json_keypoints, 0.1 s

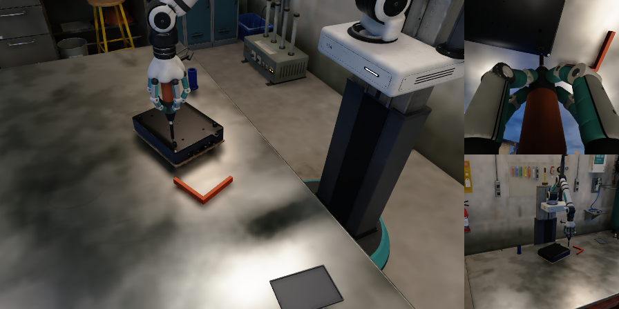R 663 -121 228, 2 1 -100, 41 91 2, 30, tips 0 -22 146, 22 -7 146, 14 19 146, -14 19 146, -22 -6 146. Base. Camera 874 729 773, -34 -68 -65, -90 43 2
{"arm": {"points": [660.0, -123.1, 347.9, 652.5, -144.4, 227.4, 673.3, -98.6, 228.5], "thumb": [0.0, -22.1, 146.5], "index": [21.8, -6.8, 145.8], "middle": [13.7, 19.3, 146.2], "ring": [-13.5, 19.3, 146.1], "little": [-22.1, -5.8, 146.2]}, "base": [0.0, 0.0, 0.000]}

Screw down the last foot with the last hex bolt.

{"arm": {"points": [659.7, -123.3, 346.5, 655.8, -138.3, 226.2, 670.4, -106.1, 226.9], "thumb": [-3.0, -2.7, 135.3], "index": [1.1, 0.9, 134.0], "middle": [-7.5, -5.0, 125.7], "ring": [4.5, -10.6, 123.1], "little": [8.9, 7.2, 123.2]}, "base": [0.0, 0.1, 0.000]}
